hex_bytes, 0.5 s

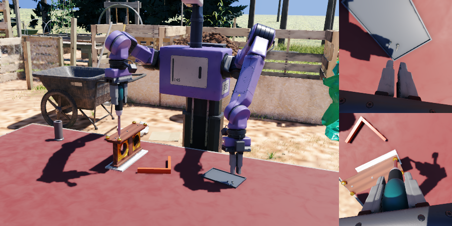R -183 302 1221, 0 100 0, -60 0 -80, 35. L 255 530 1118, 2 98 -19, 99 1 13, 11. Base. Camera 593, 1 27 96, 100 -2 0

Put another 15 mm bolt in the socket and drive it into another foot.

8017FB854800800800BC7800800800800800800E15800800800
